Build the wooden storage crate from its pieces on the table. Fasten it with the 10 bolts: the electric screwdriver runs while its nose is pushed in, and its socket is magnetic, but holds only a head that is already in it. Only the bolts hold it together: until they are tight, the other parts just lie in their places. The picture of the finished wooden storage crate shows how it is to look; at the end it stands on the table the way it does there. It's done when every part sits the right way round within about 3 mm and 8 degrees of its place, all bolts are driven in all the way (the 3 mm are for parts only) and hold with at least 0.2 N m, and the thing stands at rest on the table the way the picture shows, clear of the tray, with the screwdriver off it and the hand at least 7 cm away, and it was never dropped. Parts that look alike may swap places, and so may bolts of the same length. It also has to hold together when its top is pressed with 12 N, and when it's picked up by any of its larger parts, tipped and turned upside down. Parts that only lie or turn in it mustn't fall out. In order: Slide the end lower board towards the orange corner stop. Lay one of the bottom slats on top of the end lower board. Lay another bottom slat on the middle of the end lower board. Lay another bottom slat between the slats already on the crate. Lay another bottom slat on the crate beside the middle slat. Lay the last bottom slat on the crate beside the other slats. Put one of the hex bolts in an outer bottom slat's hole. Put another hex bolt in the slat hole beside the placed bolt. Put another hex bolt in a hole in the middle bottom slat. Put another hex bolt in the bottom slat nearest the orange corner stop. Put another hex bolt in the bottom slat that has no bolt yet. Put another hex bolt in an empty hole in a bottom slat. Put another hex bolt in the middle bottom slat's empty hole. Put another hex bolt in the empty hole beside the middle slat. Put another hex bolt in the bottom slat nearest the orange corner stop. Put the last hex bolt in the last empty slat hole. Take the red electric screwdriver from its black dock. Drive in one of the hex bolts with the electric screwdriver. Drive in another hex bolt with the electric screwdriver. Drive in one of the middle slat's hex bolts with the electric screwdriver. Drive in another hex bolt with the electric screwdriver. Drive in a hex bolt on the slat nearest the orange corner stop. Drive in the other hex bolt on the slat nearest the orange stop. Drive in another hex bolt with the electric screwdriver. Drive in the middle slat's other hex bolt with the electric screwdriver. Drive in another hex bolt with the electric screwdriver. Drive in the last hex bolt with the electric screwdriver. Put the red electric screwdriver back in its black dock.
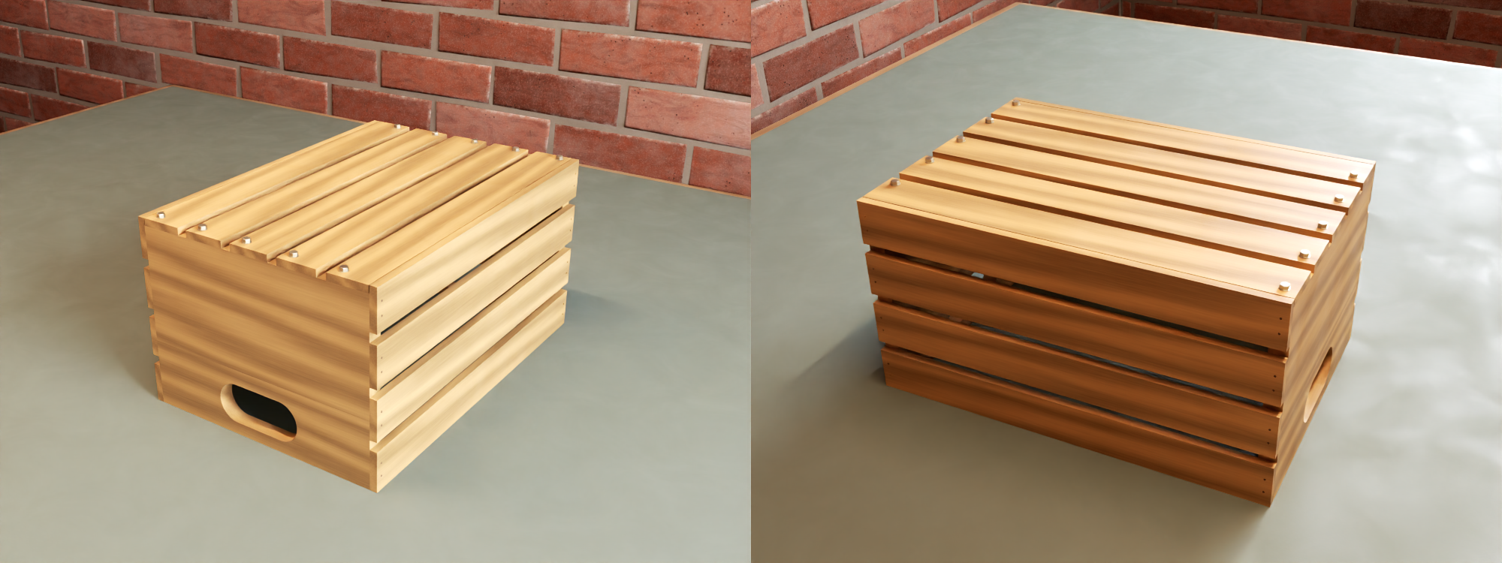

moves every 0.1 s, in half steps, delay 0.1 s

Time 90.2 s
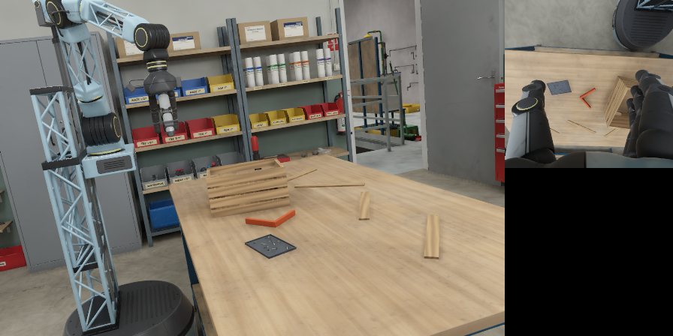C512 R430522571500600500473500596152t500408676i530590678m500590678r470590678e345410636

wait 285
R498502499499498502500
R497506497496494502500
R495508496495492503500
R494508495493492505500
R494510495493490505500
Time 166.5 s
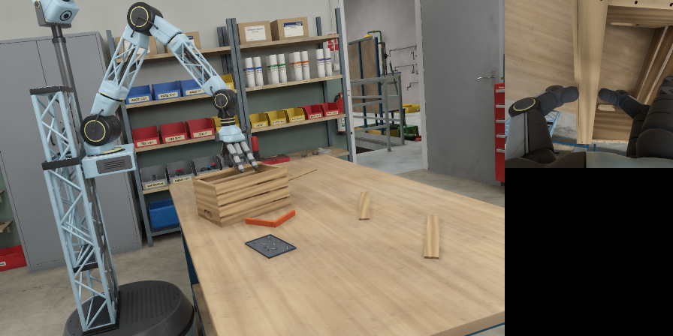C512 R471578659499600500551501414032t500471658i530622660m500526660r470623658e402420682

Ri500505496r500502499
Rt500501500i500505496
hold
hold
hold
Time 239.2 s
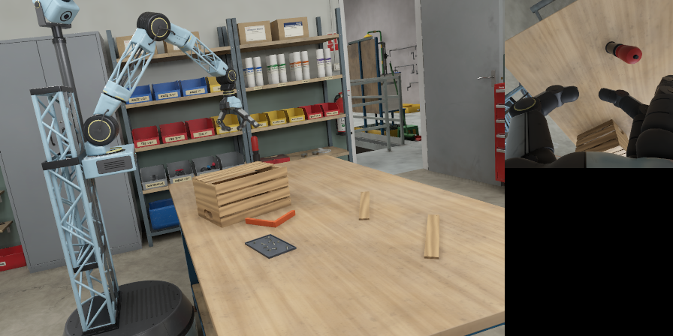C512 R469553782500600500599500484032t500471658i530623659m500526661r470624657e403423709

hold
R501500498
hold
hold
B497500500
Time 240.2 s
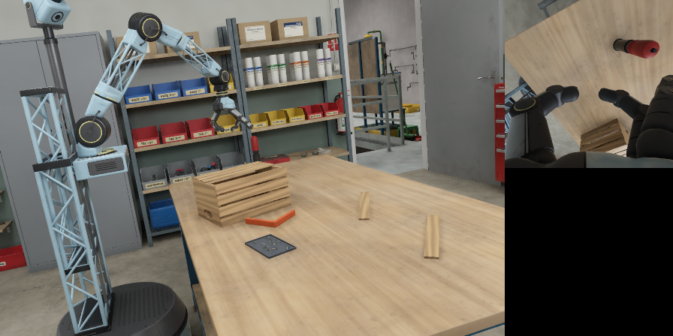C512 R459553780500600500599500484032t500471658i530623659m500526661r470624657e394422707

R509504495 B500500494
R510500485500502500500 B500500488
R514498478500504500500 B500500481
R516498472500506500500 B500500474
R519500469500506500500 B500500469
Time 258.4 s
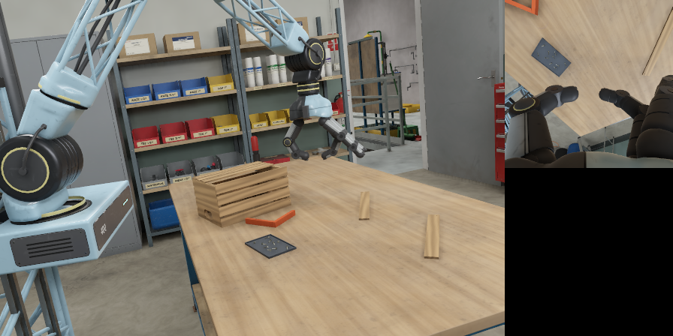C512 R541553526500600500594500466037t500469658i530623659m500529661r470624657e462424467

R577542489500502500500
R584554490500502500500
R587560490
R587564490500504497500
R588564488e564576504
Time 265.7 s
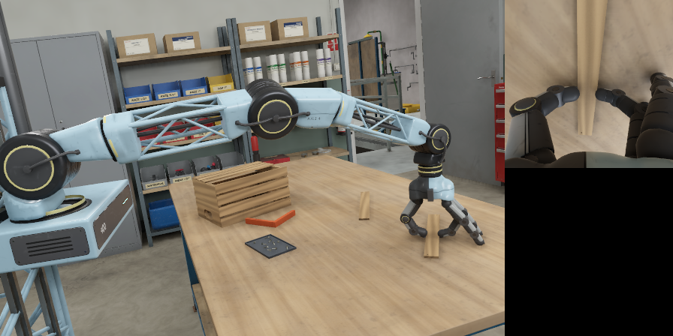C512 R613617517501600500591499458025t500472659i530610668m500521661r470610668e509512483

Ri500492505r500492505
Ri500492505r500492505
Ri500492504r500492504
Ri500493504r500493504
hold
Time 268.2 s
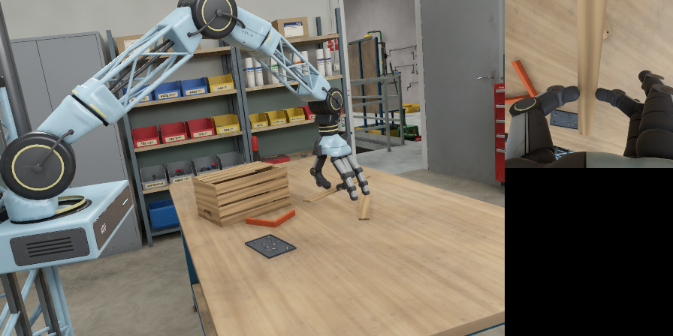C512 R551585566500600500564500423025t500472659i530595676m500521661r470595676e477450505

R420474564500512500500e456470531
R419476565500510500500
R420476564499510502500
R420476564499510502500
R420478564500508500500
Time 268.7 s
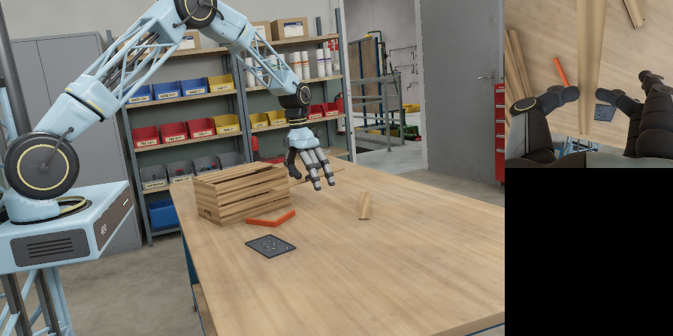C512 R530579583500600500555500417025t500473659i530595676m500521661r470595676e464443515

R419480562502506501500
R418480564m500479489
R418482564499502502500e463488529
R419484565
R422484565500500500500
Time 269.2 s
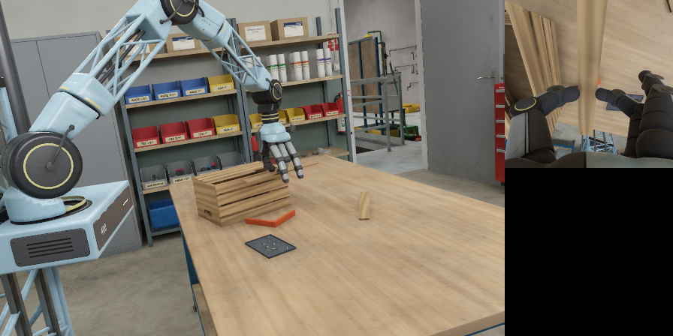C512 R508574600499600499552500414025t500473659i530595676m500521661r470595676e453439523

R422486565
R420490564
R419494562
R424502559
R434508551
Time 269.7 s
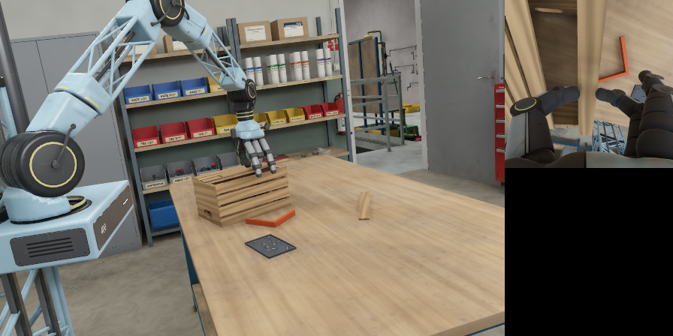C512 R487572617500600500552500414025t500473659i530595676m500521661r470595676e443439532

R451516537e486512522
R467520524
R485516511
R495508503
hold
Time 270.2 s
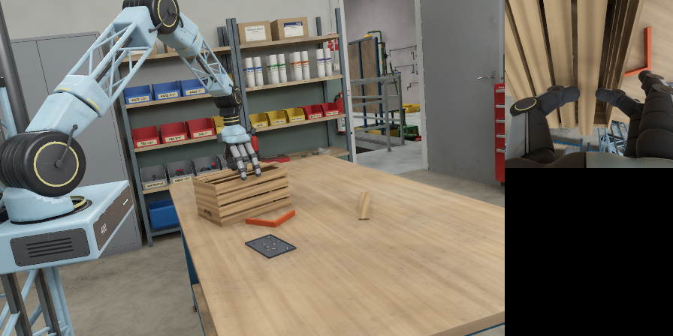C512 R477576625499600499552500414025t500473659i530595676m500521661r470595676e441442536

R500498500
hold
hold
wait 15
R500504500501500498500
R500508500503500497500
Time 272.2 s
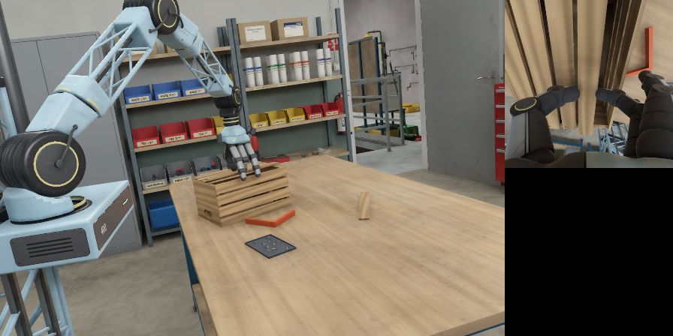C512 R477576625499600500552500414025t500473659i530595676m500521661r470595676e441442536

R500508500
R500506497
R500504497
R498502499
R500502500
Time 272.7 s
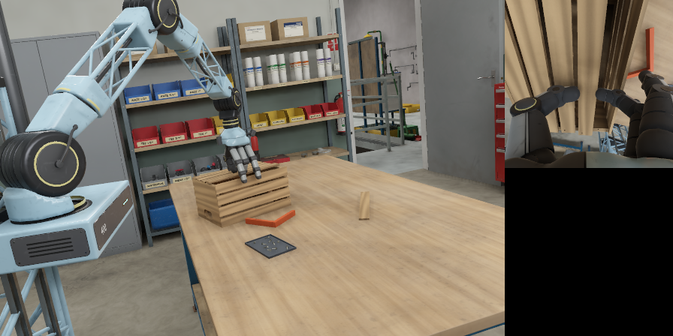C512 R477578625501600501552500414025t500473659i530595676m500521661r470595676e441442537

R500504500
hold
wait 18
Rt500512493m500481490
Rt500505498m500492497
Rt500499500m500500501
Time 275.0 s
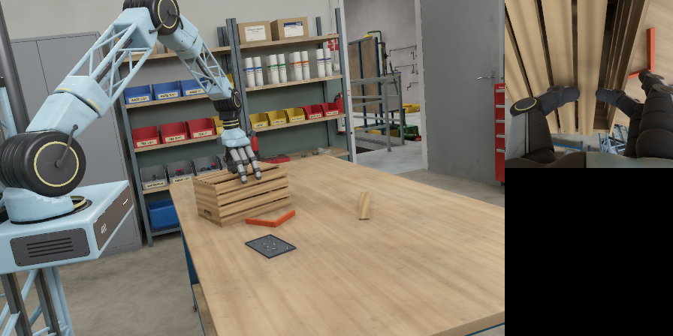C512 R477578625501600501552500414025t500473659i530595676m500521661r470595676e441442537

Rm500501500
hold
Rt500498500m500502499
Rt500497499i500514492m500505499r500514493
Rt500498499i500517491r500520489
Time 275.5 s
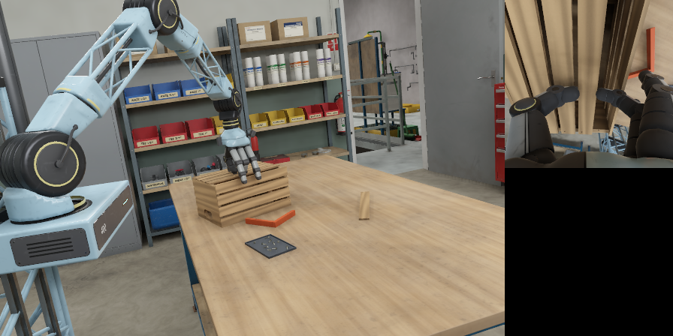C512 R477578625501600501552500414028t500471658i530597675m500523661r470597675e441442537

Rt500500499i500517490r500522486
Rt500501500i500515490r500516489
Ri500513490r500511491
Ri500511492r500507494
hold
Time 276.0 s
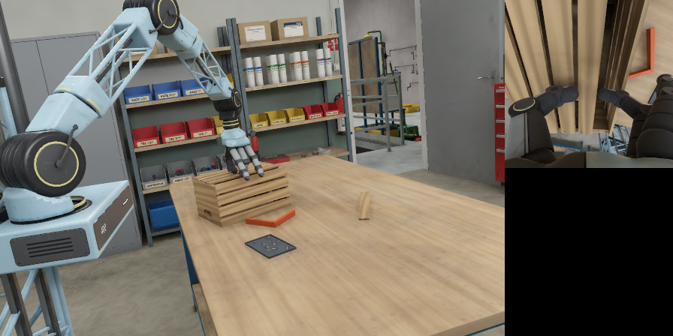C512 R477578625501600501552500414032t500471658i530620661m500526660r470622660e441442537

Ri500503497r500505496
Ri500501499
hold
Rr500501498
hold
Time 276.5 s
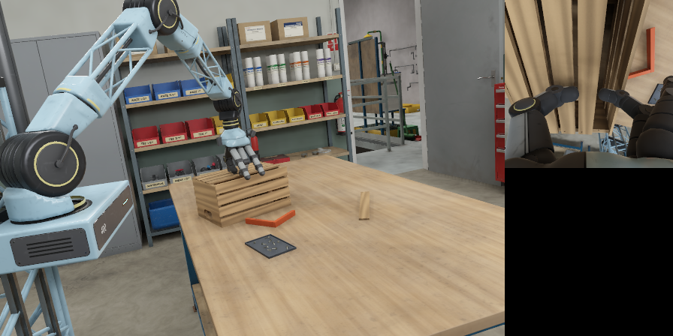C512 R477578625501600501552500414032t500471658i530625657m500526660r470624657e441442537

hold
hold
Rr500500501
hold
Rr500500501
hold
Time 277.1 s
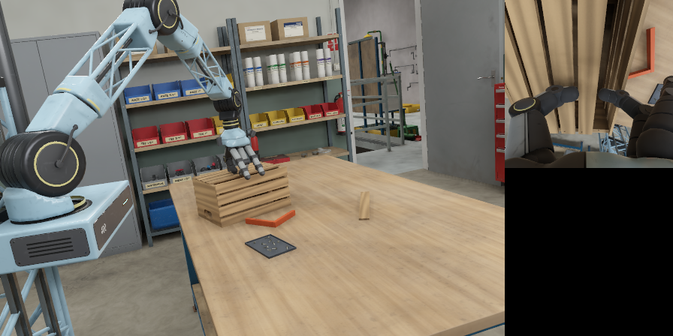C512 R477578625501600501552500414032t500471658i530625657m500526660r470625657e441442537

hold
hold
Rr500501499
hold
hold
Rr500502498
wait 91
R501492498t500497500m500503500
R507474495500496500500t500496500m500505500
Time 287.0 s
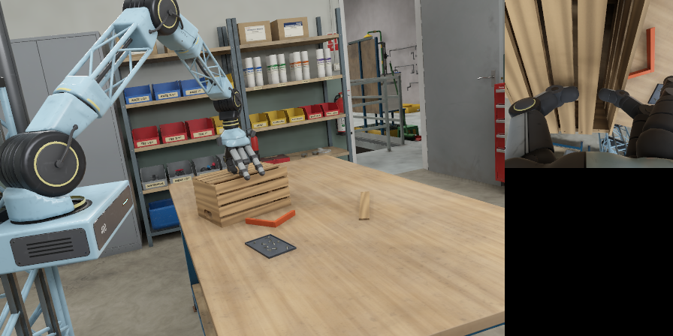C512 R477578625501600501552500414032t500471658i530625657m500527660r470623659e441442537

R522460487500492500500t500496500
R547458475500486500500
R571472463500484500500
R587488455500482500500
R592504452499482502500
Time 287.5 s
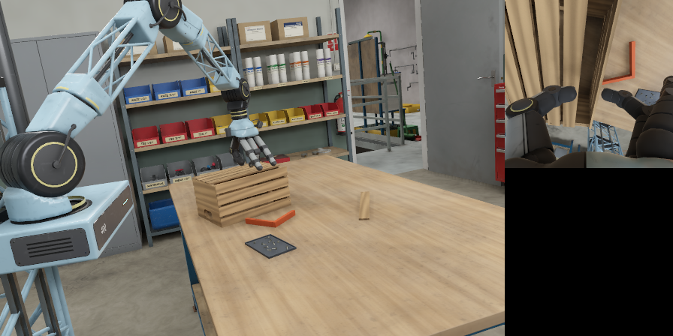C512 R491570618501600501562500422040t500467658i530625657m500531661r470623659e446439530

R594514451499482502500e558520471
R594522451500482500500
R592524452500482500500
R590528455500484500500
R590532455498484499500
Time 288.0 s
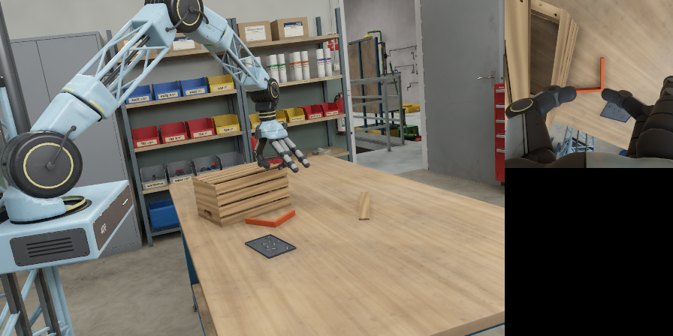C512 R516576605500600500574500433041t500467658i530625657m500531661r470623659e461446523

R591534454500484497500
R590536455501484498500e556542474
R588540454500484500500
R588542454500484500500
R584542456501484498500
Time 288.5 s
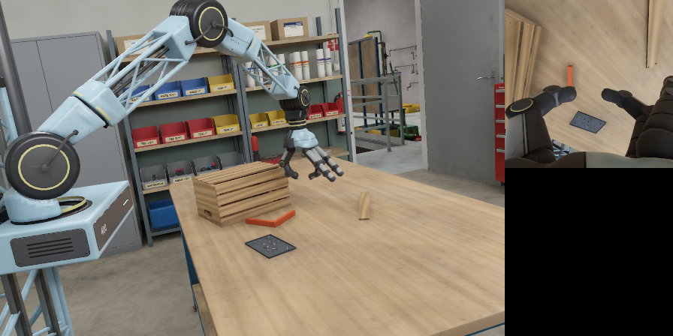C512 R540586593500600500584500446041t500467658i530625657m500531661r470623659e476458517

R585542454501486498500
R587544453500486500500
R587548455500484500500
R583550457500484497500
R583550457500484497500
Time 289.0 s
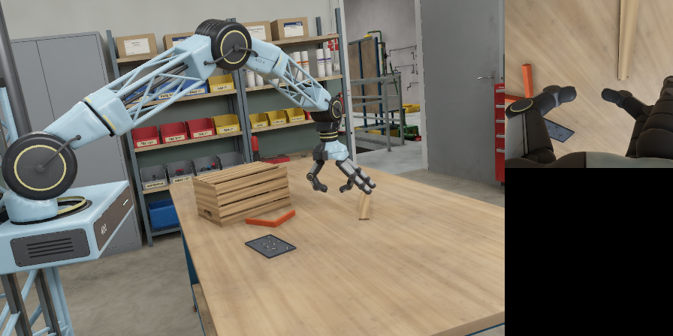C512 R563598582499600500591500459041t500467658i530625657m500531661r470623659e488474512

R576548462501484498500
R568548466501484498500
R553542474500486497500
R535536483500490497500e519548490
R519526490501494498500
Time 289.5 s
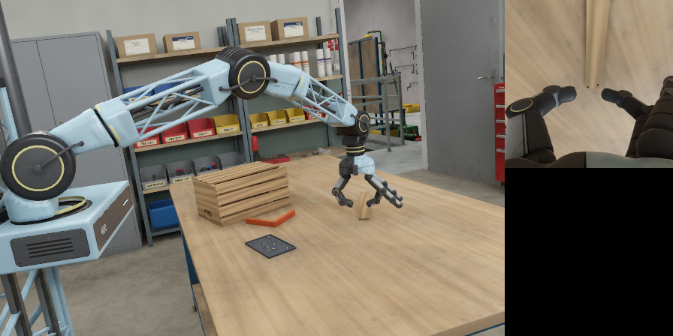C512 R579610574500600500596500471041t500467658i530625657m500531661r470623659e496492509

R508512494500496500500
hold
hold
hold
hold
hold
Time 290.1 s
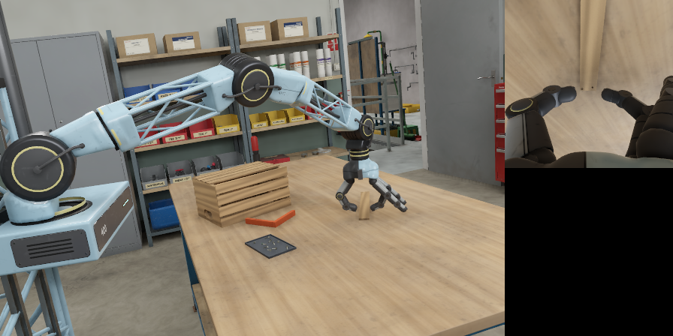C512 R580611573500600500596500473041t500467658i530625657m500531661r470623659e497494508

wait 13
R500500500
R500510500
R502520501
R502524501
R502520501
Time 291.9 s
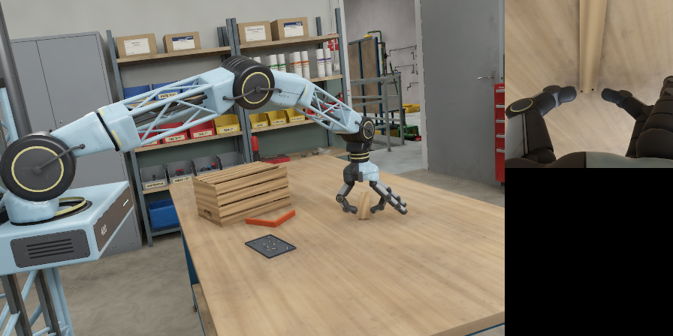C512 R580614573500600500596500473041t500467658i530625657m500531661r470623659e497496509

R499516502
R499512502
R500506500
hold
hold
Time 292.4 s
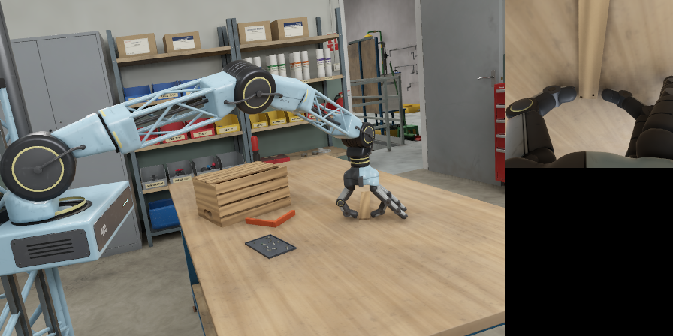C512 R580618574500600500596500473041t500467658i530625657m500531661r470623659e498498510

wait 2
Rt500505500m500497500r500502498
Rt500507500m500494500
hold
Rm500494499
Rt500502500m500494500
Rt500502500m500495500
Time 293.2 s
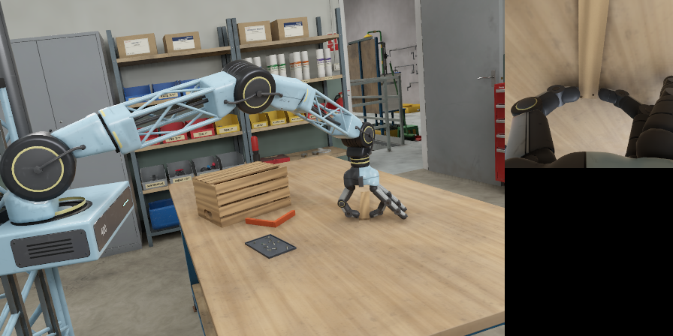C512 R580618574500600500596500473028t500474658i530625657m500525660r470622660e498498510

Rt500502500m500495500
Rt500499499i500499501m500498498
Rt500501498i500496504m500495497r500500499
Rt500503498i500493506m500492496r500496503
Rt500504498i500493506m500493497r500493506
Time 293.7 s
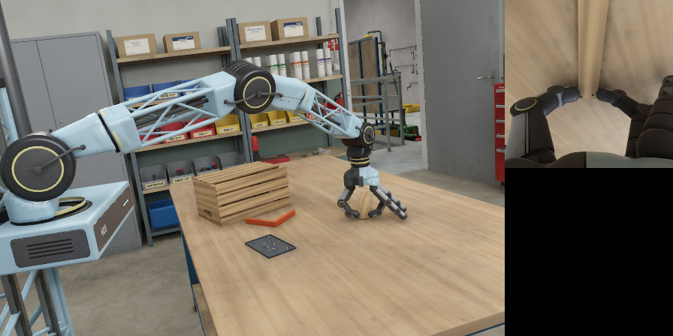C512 R580618574500600500596500473026t500473658i530622660m500522660r470618663e498498510

Rt500505498i500492506m500492497r500493505
Rt500506498i500492506r500495504
Ri500492506r500494504
Ri500492505r500493505
Ri500492505r500494504
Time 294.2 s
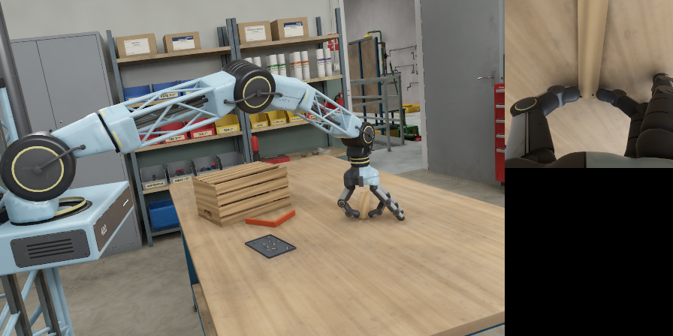C512 R580617573500600500596500473025t500473658i530612667m500522660r470612667e498498510

Ri500492505m500491496r500494504
Ri500492505r500496503
Ri500492505r500495503
Ri500492505r500496503
Ri500492505r500497502
Rr500496502
Rr500498501
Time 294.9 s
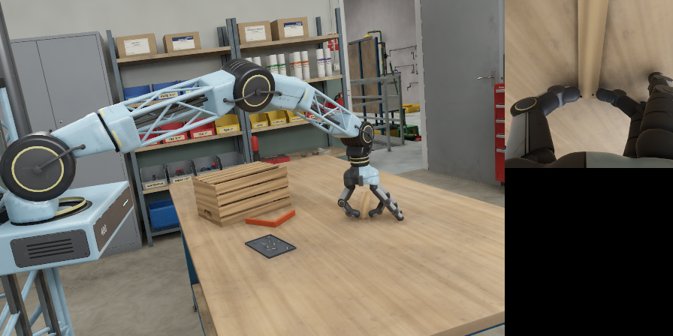C512 R581617573501600500596499473025t500473658i530608670m500522660r470609670e497497510

Ri500494504r500497502
Rr500494503
Ri500495503r500495503
Ri500497502
Rr500494504
R497500500i500497502
R497480500499500504500i500497501r500495503
R497456500496500505500i500498501r500497501
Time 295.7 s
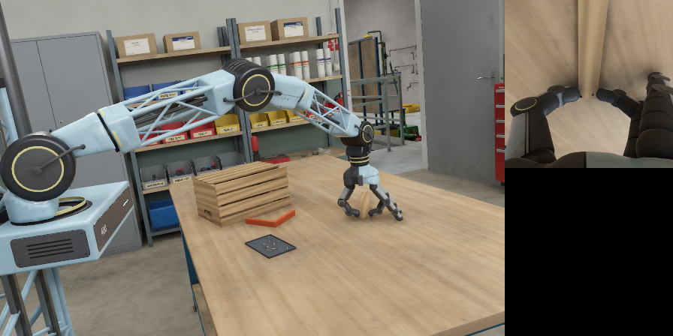C512 R580615574501600499596499473025t500473658i530606672m500522660r470604673e497497510

R499428502492500504500i500498501r500499500
R500408500489500504500i500495502r500498501
R502396501488500505500i500496502r500495502
R500392500485500506500i500496502
R500390500485500506500i500495502
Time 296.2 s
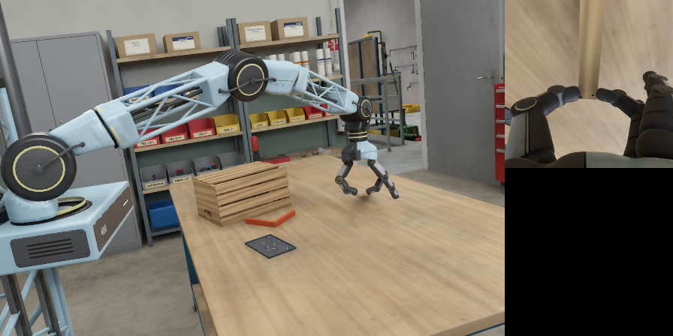C512 R580592574497599489596500473025t500473658i530601674m500522660r470598675e493490514

R496388499485500506500i500496502r500496502
R486392491485500506500i500496502
R477398484482500506500i500497501r500497501
R471398478482500506500
R463402479482500506500e482458506
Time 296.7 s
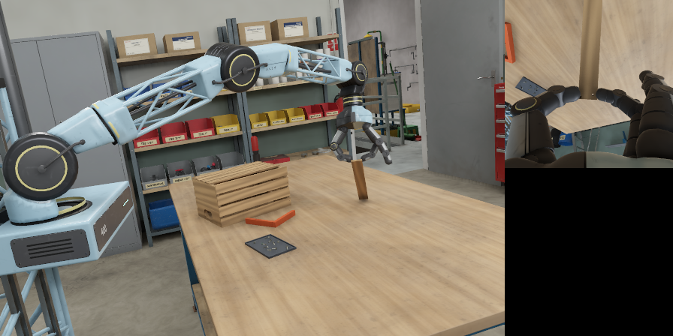C512 R576564570493597476596500473025t500474658i530595676m500522660r470594676e488483518

R453404484483500504500
R442416491485498503500
R428438502489492501500
R414458512490488499500
R402466517490482497500
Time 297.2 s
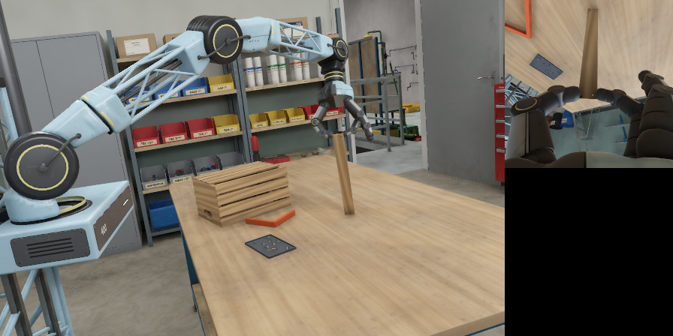C512 R562546569494594466597498477025t500474658i530594676m500522660r470594676e481467518

R397470520488476495500
R391472524487472494500e429418503
R390476522484470494500
R391478521483470496500
R391482521483470496500
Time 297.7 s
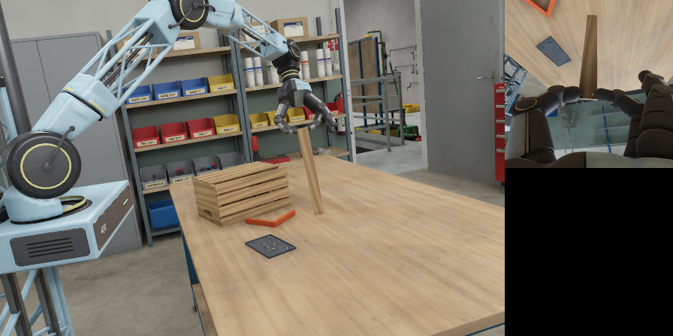C512 R531538575510588454599491504024t500474658i530594676m500522660r470594676e458440519

R391484521480470496500
R391486521477470496500t500505497e441472521
R391490524476472498500
R390496522476472498500
R390500522474474499500
